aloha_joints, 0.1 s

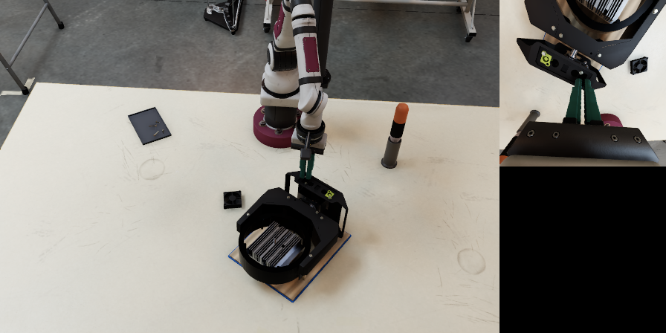R joints -14 16 116 -14 55 -170, 330 80 162, 0 0 -100, -20 -98 0, 5. Camera 1338 30 1267, -68 -6 -73, -9 100 0
[-0.237, 0.275, 2.032, -0.252, 0.965, -2.965, 0.06]

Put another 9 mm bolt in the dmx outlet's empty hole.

[-0.236, 0.285, 2.026, -0.252, 0.970, -2.645, 0.00]
